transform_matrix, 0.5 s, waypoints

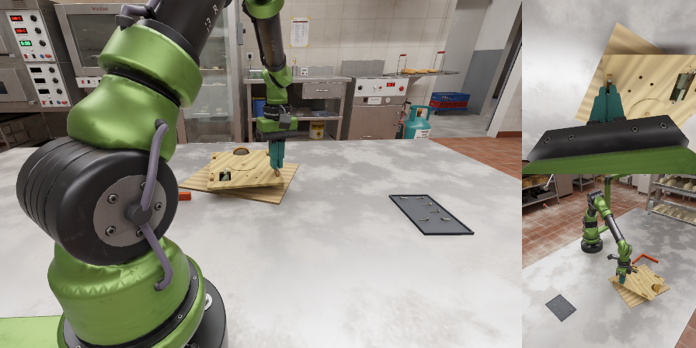R 425 -180 63, 0 0 -100, -28 96 0, 5. Camera -174 -122 314, 90 -2 -43, -3 -100 -1
matrix: -0.959 -0.283 0.001 0.425 -0.283 0.959 0.000 -0.180 -0.001 -0.001 -1.000 0.063; gripper: 0.005

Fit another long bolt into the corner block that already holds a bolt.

matrix: -0.843 -0.539 -0.001 0.427 -0.539 0.843 0.000 -0.179 0.001 0.001 -1.000 0.062; gripper: 0.020
